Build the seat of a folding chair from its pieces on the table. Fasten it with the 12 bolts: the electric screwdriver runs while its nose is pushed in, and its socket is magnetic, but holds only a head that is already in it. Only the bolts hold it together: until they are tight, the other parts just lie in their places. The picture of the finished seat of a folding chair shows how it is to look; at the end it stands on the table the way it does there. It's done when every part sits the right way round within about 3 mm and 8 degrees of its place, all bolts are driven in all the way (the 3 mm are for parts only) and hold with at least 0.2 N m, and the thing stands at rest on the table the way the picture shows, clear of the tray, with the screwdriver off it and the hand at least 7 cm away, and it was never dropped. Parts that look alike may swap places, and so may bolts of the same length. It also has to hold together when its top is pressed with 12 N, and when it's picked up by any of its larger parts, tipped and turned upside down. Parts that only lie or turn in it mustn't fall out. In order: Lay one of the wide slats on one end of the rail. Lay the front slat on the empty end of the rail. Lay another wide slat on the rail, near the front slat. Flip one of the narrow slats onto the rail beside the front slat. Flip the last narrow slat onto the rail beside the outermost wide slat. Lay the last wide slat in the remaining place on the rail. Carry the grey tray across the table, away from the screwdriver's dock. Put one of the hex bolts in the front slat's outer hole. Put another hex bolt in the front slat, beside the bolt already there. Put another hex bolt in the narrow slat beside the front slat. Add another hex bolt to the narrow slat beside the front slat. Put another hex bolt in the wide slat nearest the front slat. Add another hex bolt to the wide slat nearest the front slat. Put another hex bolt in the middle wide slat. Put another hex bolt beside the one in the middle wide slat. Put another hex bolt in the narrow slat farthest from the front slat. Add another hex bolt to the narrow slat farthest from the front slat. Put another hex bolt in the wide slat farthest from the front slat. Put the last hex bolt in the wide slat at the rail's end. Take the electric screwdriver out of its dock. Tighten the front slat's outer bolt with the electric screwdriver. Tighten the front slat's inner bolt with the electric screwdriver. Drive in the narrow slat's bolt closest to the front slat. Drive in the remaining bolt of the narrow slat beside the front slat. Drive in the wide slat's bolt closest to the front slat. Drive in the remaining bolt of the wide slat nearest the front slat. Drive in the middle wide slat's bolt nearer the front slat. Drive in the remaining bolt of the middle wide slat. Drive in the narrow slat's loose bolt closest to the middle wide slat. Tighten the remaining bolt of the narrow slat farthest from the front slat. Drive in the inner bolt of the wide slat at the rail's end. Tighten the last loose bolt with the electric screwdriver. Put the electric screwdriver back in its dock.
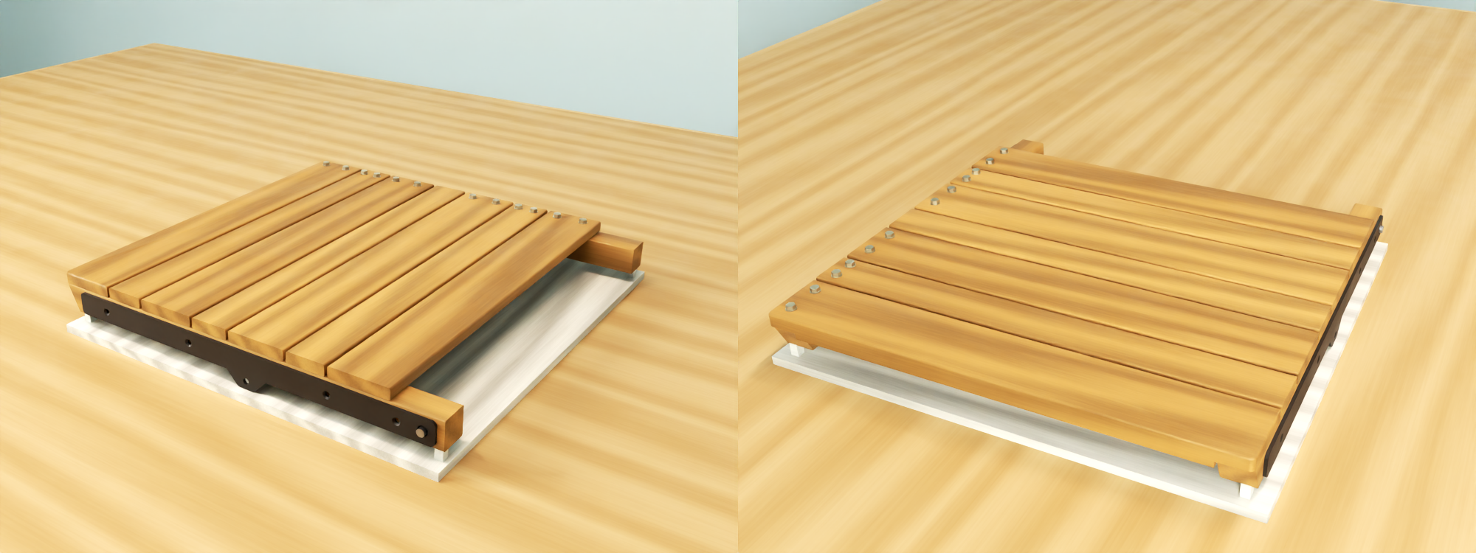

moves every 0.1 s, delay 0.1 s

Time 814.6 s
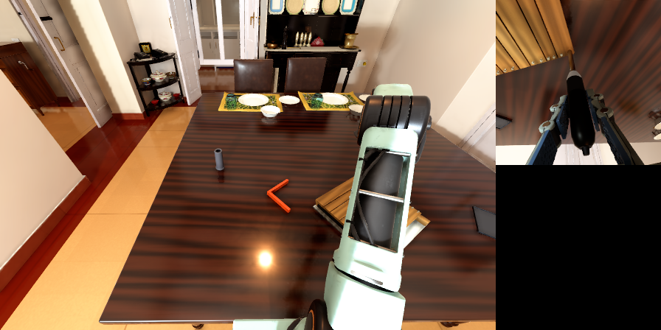C540 R636619419541587527445500584029e563540327

hold
R501515500499501500500
hold
hold
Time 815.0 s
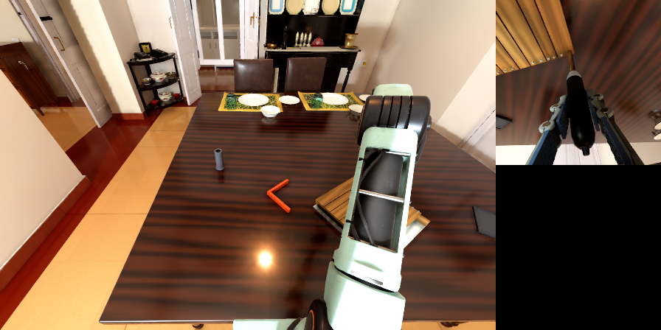C540 R636619419541587527446500584029e563540327

Re492505506
hold
hold
hold
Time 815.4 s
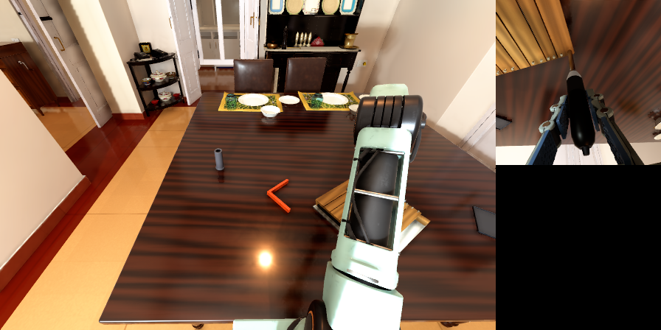C540 R636619419541587526446500584029e561541328

hold
hold
hold
hold
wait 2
